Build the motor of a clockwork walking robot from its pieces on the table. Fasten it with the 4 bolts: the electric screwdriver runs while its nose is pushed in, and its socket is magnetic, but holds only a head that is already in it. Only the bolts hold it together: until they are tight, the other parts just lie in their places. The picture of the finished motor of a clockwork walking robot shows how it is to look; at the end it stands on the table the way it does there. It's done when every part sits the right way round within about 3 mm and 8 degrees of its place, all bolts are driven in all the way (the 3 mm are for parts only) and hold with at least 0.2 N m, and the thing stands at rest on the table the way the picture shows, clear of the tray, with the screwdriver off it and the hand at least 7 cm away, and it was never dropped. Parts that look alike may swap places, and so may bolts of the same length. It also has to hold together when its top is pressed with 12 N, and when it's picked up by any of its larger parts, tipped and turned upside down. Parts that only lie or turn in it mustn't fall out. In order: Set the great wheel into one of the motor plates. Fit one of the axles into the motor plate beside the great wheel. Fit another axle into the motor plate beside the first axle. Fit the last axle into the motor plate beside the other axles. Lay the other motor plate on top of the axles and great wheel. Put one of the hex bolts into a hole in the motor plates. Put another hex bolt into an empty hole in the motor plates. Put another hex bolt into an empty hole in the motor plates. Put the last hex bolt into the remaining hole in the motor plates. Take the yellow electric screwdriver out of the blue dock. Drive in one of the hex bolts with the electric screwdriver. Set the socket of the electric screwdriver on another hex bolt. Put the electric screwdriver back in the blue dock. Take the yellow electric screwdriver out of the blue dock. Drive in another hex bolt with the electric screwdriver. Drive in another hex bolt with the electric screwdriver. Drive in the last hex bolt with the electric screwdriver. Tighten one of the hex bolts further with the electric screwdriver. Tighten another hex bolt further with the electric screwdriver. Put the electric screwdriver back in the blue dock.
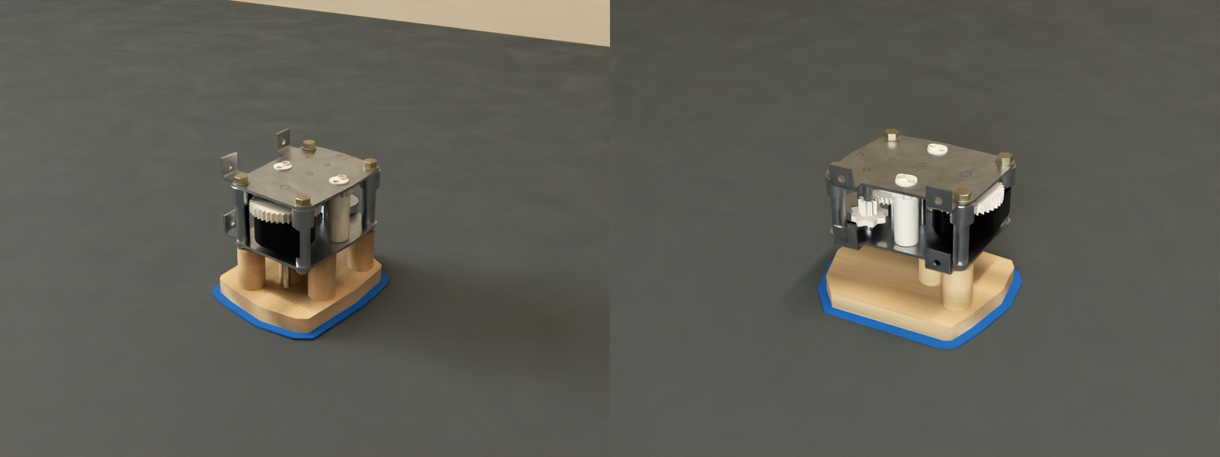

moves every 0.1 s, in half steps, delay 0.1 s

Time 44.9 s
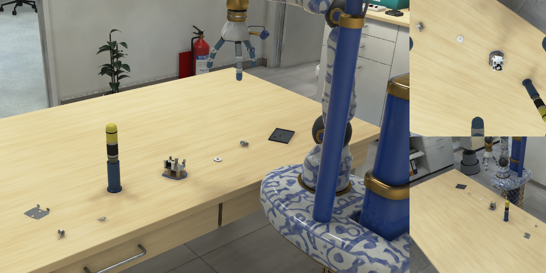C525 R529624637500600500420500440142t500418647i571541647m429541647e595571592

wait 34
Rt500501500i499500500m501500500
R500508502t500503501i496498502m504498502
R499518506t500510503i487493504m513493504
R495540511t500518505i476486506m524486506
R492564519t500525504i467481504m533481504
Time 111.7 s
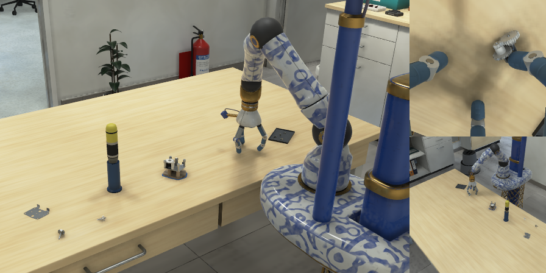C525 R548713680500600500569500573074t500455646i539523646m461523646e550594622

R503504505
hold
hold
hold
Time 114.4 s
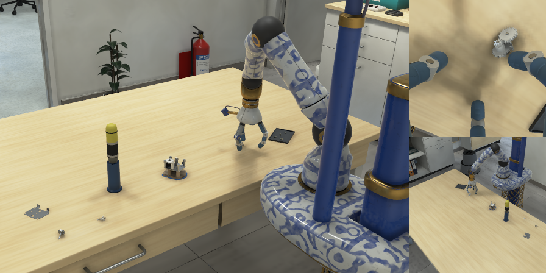C525 R548711681500600500569500573074t500455646i539523646m461523646e551593621

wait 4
R500498500
R500490500500502500500
R497484503498504500500t500503497i497498498m503498498
R490486508495512497500t500504500i495497500m505497500
R481494512491520496500t500512497i485491497m515491497
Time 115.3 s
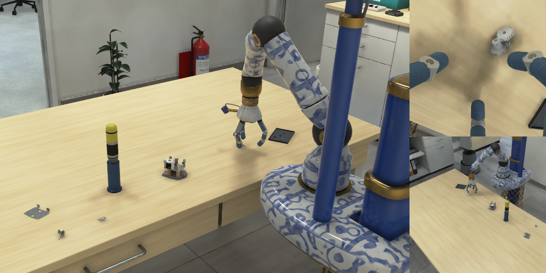C525 R548708681500600499571500571071t500457645i537522646m462522646e551592621

R476498517489526495500t500520494i476486492m524486492
R475500521489530494500t500518494i478487491m522487492
R473502521490532492500t500515493i481489489m519489490e466544517
R473502519490530492500t500509493i487492480m514492480
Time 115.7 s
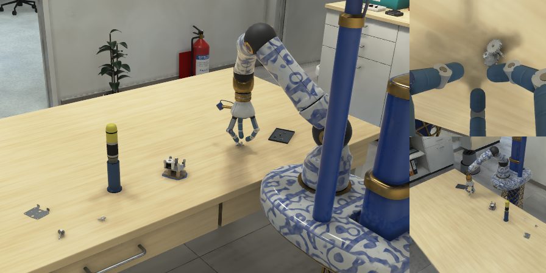C525 R543708685504599490584502555023t500477640i515509638m485509639e546598624

R473500519490528492500t500492498i512507496m489507495
R478502518491524494500t500492496
R483512513493518496500t500491498
R490520510497510497500t500497498
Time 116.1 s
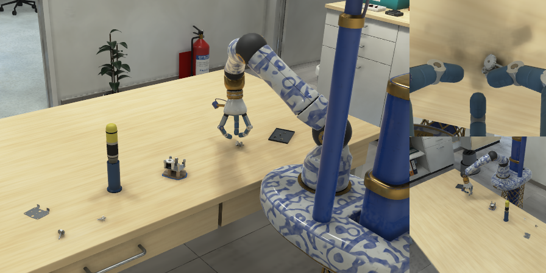C525 R537708689507598482593500537032t500474634i520511632m481512631e541607628

R496522507
R497518503t500499499
Rt500500499m499500500
R500502502
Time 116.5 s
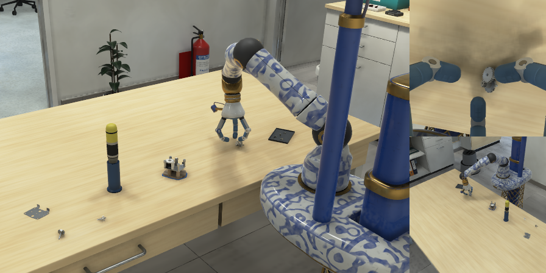C525 R536713690508598481594499535040t500472633i524514633m476514632e539612631

hold
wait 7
R500502498
R500506498
R502510498
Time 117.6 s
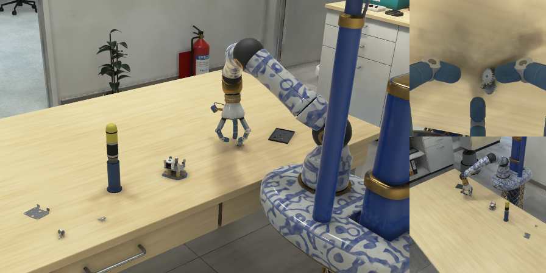C525 R536713690508598481594499535040t500472633i524514633m476514633e539612631

R502514498
R502514498
R502514498
R500512498
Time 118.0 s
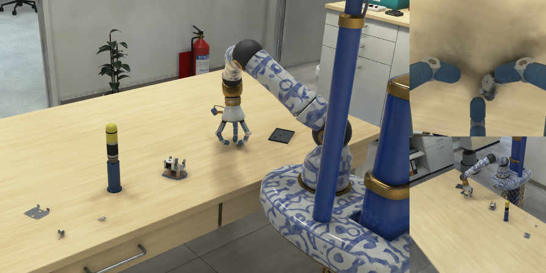C525 R537716690508598481594499535040t500472633i524514633m476514633e539613632

R500508498
R500504498
hold
hold
hold
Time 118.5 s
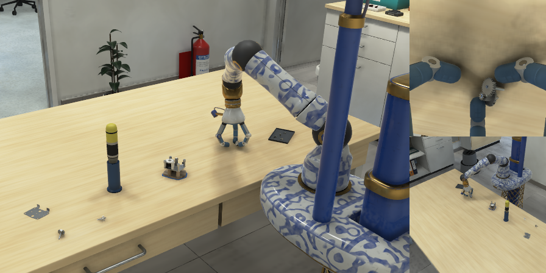C525 R537718689508598481594499535040t500472633i524514633m476514633e538614632

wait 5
Rt500504500i496498500m503498500
Rt500505500m504498500
Rt500505500i496497500m504498500
Rt500503500i496497500m504498500
Rt500503500i496498500m504498500
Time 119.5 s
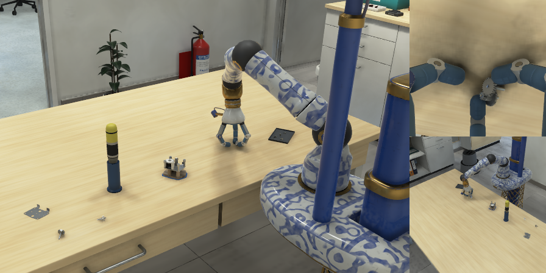C525 R537718689508598481594499535031t500477633i521512633m479512633e538614632

Rt500503500i500501500m499500500
Rt500498500i498500499m501499499
hold
Ri498499499
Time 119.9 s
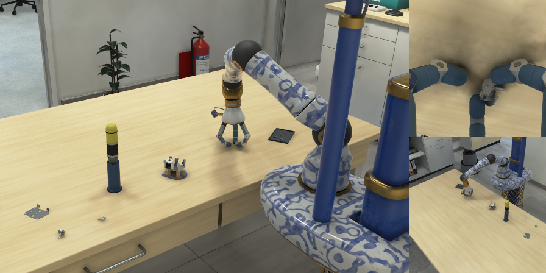C525 R537718689508598481594499535030t500478633i520511633m479511633e538613632

hold
Rt500500499m502500499
hold
hold
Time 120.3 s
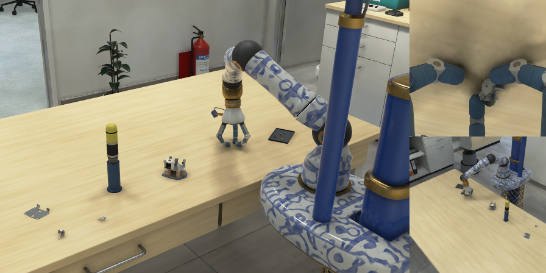C525 R537718689508598481594499535031t500476632i520511633m479511633e538614632

hold
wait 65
R500498500500502502500
R500492500
R502490500499500504500
